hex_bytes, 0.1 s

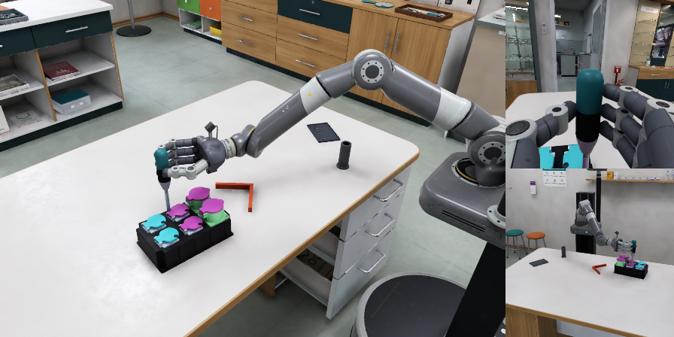R -233 674 976, -87 0 -50, -50 0 87, 30, tips 0 -29 175, 30 24 178, 0 24 178, -30 24 178. Base. Camera 915, 1 57 82, 100 -1 0

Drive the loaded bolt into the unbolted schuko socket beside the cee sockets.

7FD80A7FB800800800E6C800800800800800800800800800800800800800800800
